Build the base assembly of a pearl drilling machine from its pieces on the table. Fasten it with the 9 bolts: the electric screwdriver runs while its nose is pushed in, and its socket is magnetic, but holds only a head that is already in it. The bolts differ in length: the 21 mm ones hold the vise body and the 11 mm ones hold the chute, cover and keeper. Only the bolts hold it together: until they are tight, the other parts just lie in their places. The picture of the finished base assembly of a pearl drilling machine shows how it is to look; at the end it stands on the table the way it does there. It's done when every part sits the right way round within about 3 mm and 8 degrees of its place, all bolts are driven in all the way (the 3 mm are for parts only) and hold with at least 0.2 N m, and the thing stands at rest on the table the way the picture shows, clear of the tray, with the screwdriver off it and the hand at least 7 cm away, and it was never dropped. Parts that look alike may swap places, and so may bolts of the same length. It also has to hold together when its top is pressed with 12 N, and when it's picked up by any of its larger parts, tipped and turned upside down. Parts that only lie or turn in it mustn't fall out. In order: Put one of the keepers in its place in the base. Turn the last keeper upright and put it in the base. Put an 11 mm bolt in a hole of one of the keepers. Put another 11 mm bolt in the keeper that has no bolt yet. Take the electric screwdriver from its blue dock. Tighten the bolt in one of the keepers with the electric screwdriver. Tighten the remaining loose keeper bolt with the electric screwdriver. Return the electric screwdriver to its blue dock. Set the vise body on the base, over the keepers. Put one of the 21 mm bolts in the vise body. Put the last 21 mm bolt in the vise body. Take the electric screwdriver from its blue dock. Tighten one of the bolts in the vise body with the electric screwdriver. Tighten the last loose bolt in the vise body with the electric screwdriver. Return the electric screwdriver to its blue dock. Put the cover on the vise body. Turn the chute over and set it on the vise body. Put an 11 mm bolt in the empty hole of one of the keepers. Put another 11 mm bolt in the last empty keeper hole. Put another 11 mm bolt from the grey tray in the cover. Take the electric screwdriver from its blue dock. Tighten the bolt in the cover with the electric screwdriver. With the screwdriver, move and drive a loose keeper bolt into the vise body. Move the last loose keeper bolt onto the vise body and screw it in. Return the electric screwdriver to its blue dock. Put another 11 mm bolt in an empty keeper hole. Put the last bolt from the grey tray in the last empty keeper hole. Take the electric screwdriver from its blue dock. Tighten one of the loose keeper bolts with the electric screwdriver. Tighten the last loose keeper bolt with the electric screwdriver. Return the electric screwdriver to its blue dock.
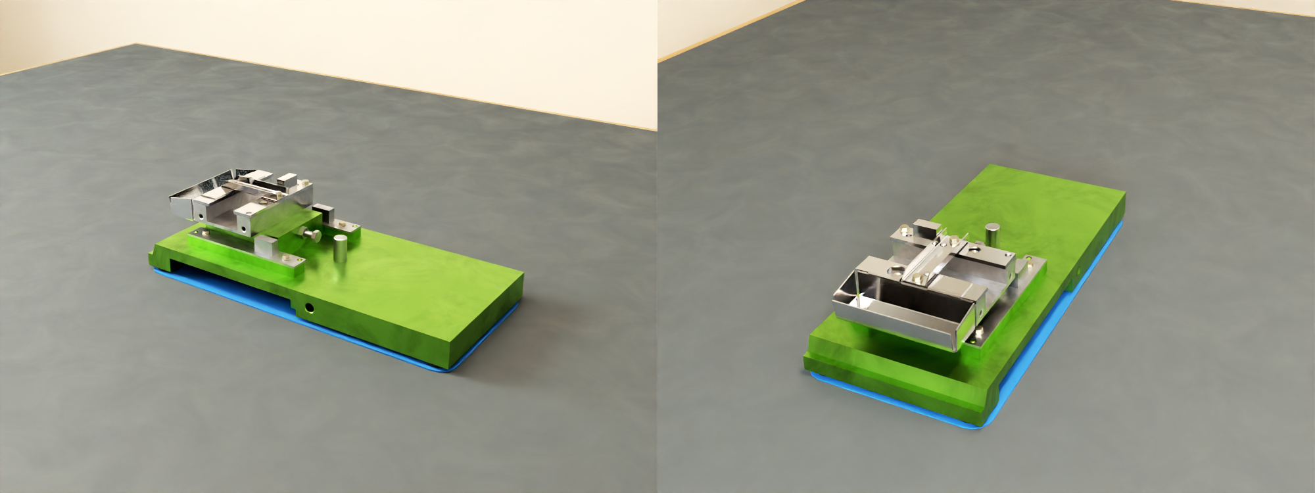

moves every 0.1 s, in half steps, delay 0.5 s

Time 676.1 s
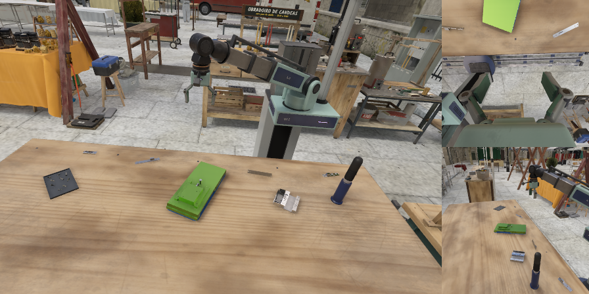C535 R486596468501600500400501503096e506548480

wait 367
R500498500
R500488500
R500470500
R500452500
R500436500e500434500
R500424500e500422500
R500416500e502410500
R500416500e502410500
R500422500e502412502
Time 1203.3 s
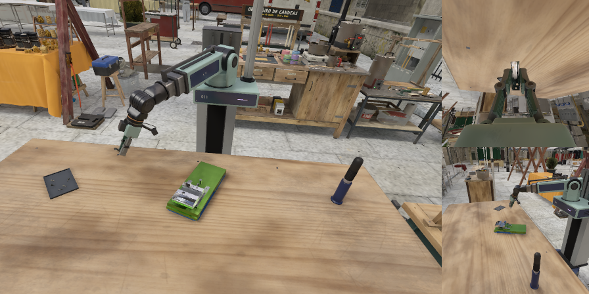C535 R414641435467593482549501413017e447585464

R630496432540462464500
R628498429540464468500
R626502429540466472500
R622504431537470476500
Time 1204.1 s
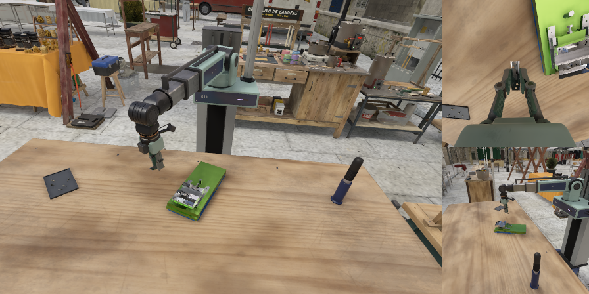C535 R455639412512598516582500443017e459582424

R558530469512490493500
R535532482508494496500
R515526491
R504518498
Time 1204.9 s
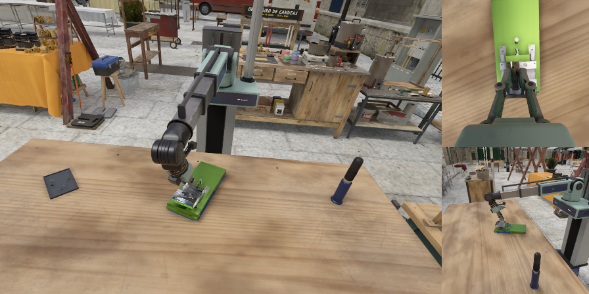C535 R481644397519588544592500461017e476591397

hold
hold
hold
hold
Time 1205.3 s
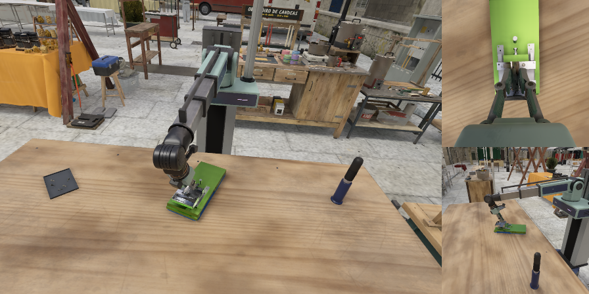C535 R482646397519588544592500461017e476593396

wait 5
R502506500
R502514502
R502520502498500502500
R502524502
R502524500
hold
R502516498
hold
R502506500
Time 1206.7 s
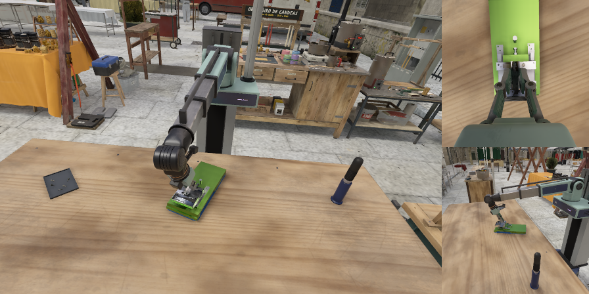C535 R482647397519588544592500461017e476594396

R502504502
hold
hold
R500504504
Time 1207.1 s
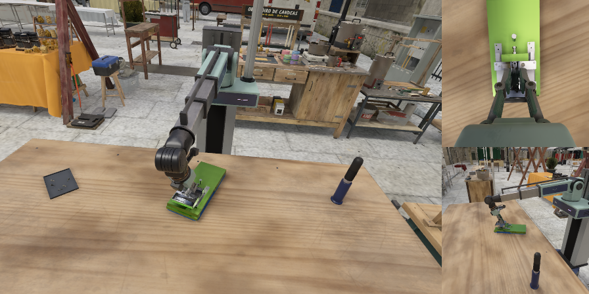C535 R483649397518588543592500461017e477595397

R498502504
hold
R496502502
hold
R498502500502500500500
hold
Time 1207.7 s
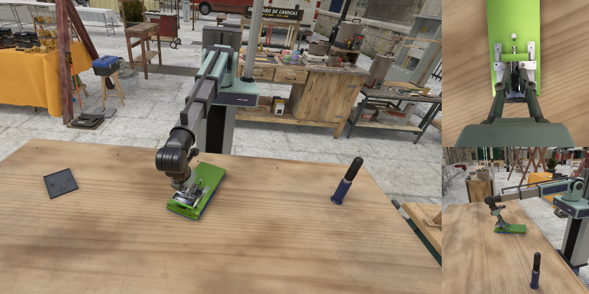C535 R483649397518589543592500461017e477596397

hold
R500504502
hold
hold
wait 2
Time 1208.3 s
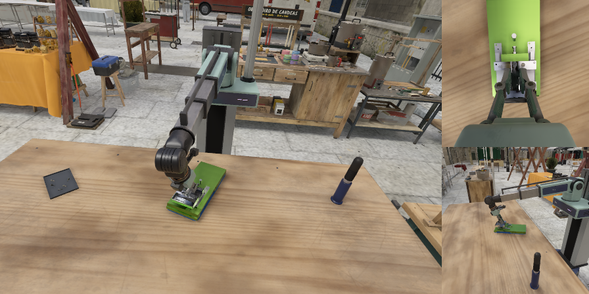C535 R482649397518588543592500462016e477596397

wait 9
R500502500
R500502498
hold
hold
R502502500
hold
R504502502
hold
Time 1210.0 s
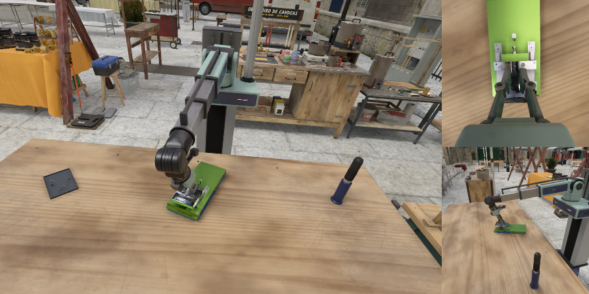C535 R482649397518588543592500462016e477596397

R502502504
hold
R498502506
hold
R496502504
hold
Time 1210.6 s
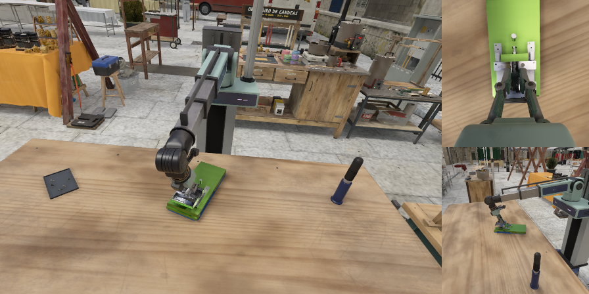C535 R483649397518588543592500461016e477596397

R494502502
R494502500
R496502498
hold
R498502496
R500502496
R502502496
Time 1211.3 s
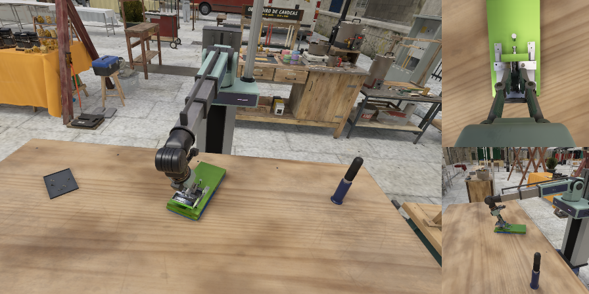C535 R483649397518588543592500462016e477596397

R504502496
R506502498
hold
R504502502
R504502504
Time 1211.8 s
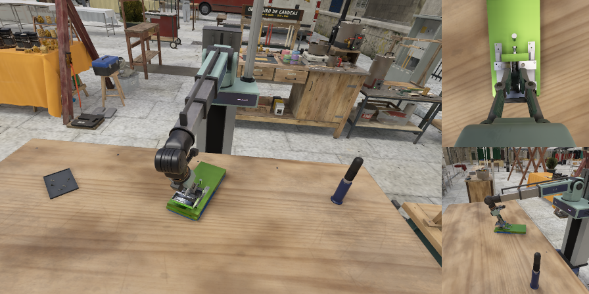C535 R482649397518588544592500462016e477596396

R502502506
R500502506
hold
R498504506
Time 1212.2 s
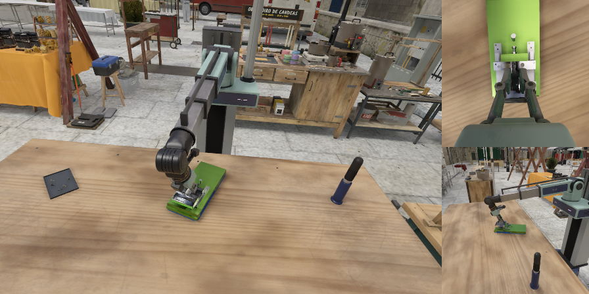C535 R483649397518588544592501461016e477596396

R496504506
R494504504
R496504502
R496504500
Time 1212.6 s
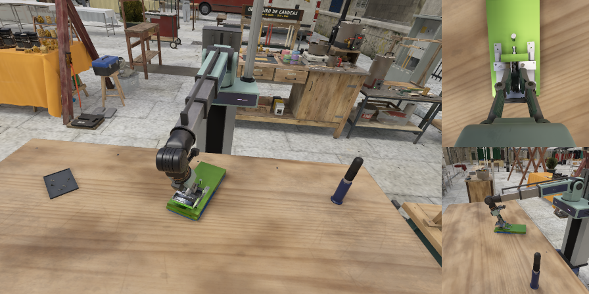C535 R483649397518588543592500461016e478596397

R498502498
R500502498
hold
R502502500
hold
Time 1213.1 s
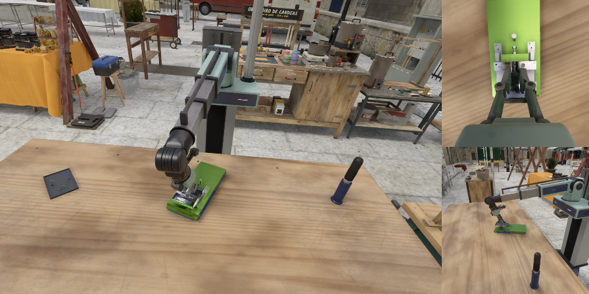C535 R483649397518588543592500462016e477596397

hold
hold
hold
hold
hold
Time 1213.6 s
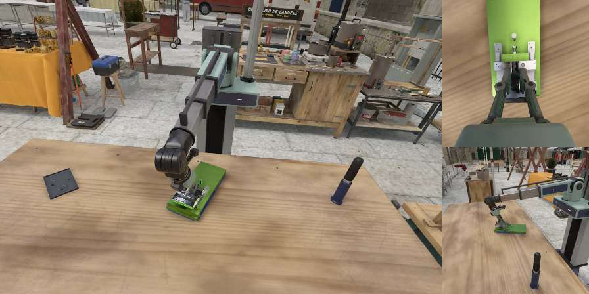C535 R482649397518588544592500461016e477596397

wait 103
R500504500
R500506500
hold
hold
R500506502
R500506500
hold
hold
hold
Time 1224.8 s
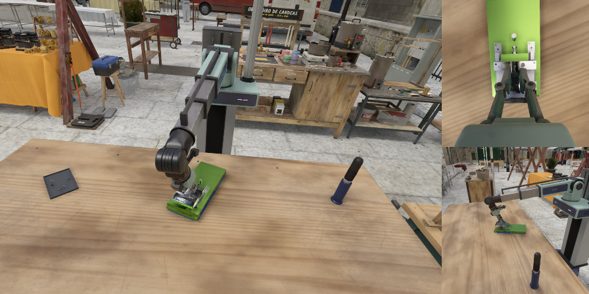C535 R483650397518588543592500461017e477596397

hold
hold
hold
hold
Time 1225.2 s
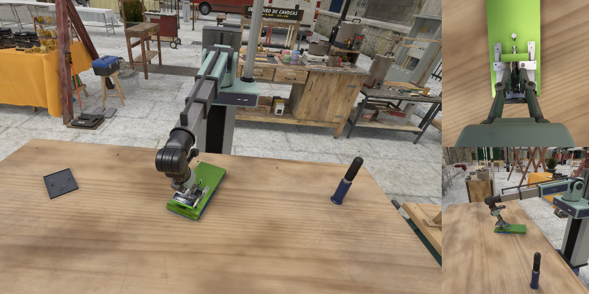C535 R483650397518588543592500462017e477596397

hold
hold
hold
hold
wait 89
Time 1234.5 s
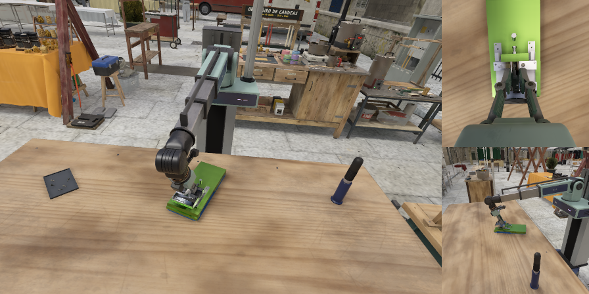C535 R483650397518588543592500462016e477596397

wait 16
R500500500500500500515
R500500500500500500510
hold
hold
hold
hold
hold
R500500498
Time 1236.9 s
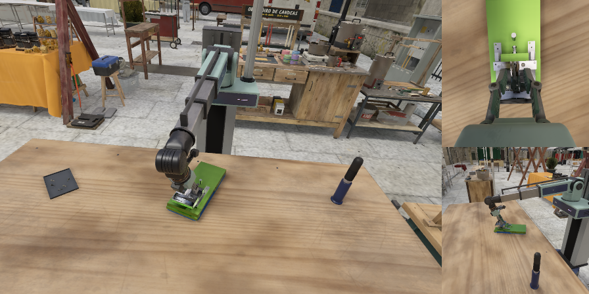C535 R483650397518588543592500462031e477596397

R500498496
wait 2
R498490500
R498480502
R492462504498506500500
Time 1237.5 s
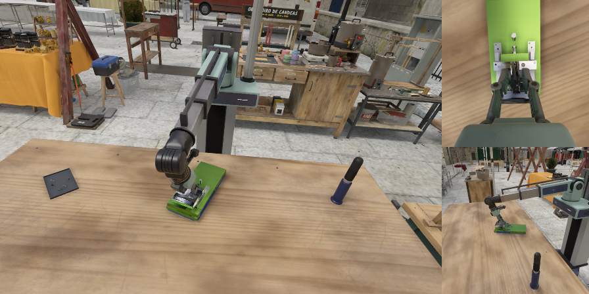C535 R483650397518588543592500462027e477596397

R482448507496518502500
R461450510492536506500
R437466516488556507500
R419486519485572511500
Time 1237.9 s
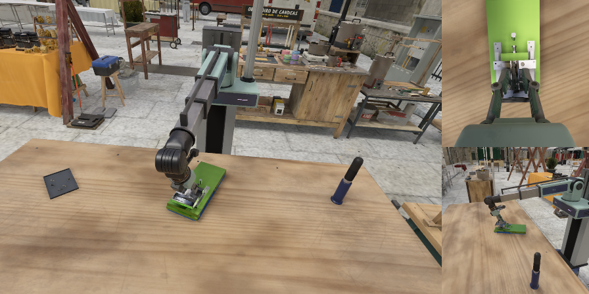C535 R483649396518588544592500462027e477596396

R411498523483582513500
R415506521483586517500
R419508521485588519484
R425510520489588521500
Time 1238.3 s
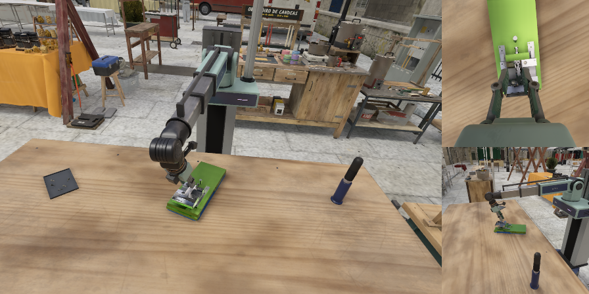C535 R479642398521590539587500451027e474590399

R427510518491588523500
R429510516495588524500
R431510514497588524500
R433510514499588524500
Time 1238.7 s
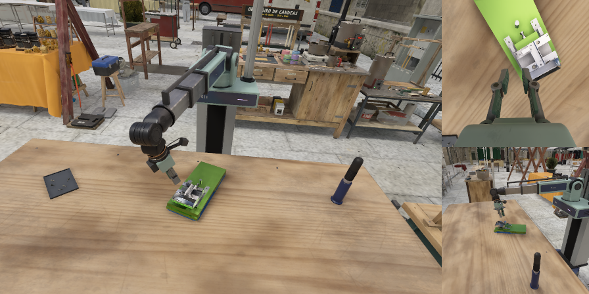C535 R466641401527594520558500419027e460586412

R433510516503588524500
R437512516505588524500
R437514516509588525500
R439514518511588523500
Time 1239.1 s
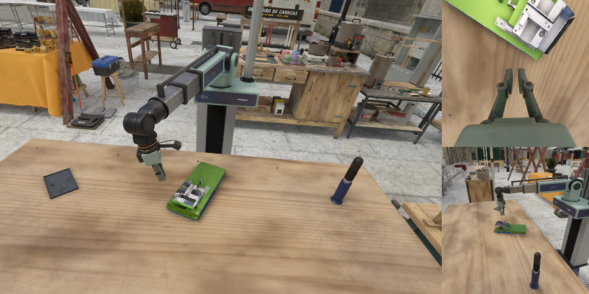C535 R454643404521598504513501401011e453585424

R441512519513588521500
R443510519515588519500
R443510519517588517500
R443512519519588515500
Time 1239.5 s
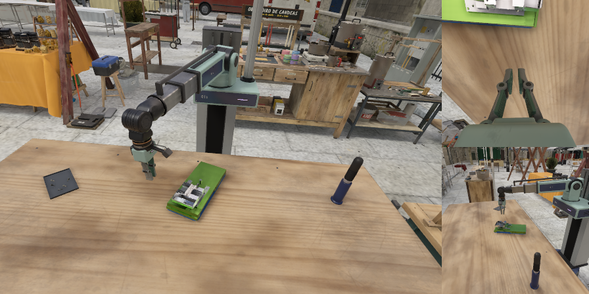C535 R444645407508600498466501406011e450586430

R443514519521588513500
R443514519523588509500
R445512517524588507500
R447510517524588503500
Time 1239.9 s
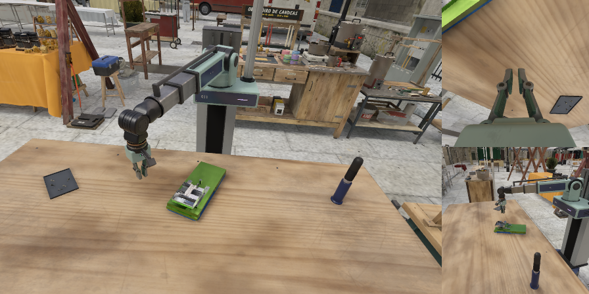C535 R435647409497600504426501433011e448587430

R449510517524588501500
R449510517524588497500
R447510517524588493500
R447510517525588491500
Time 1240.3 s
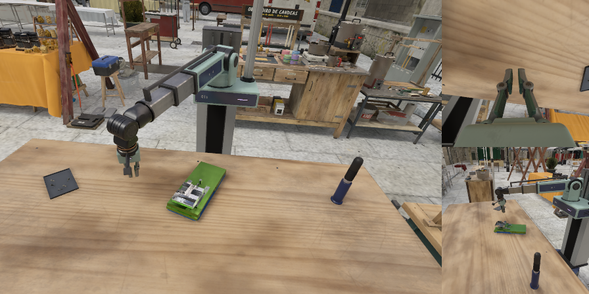C535 R426649412496598518403500475011e441590425

R449510517523588489500
R451510517521586487500
R449510517519586485500
R447510517517588481500
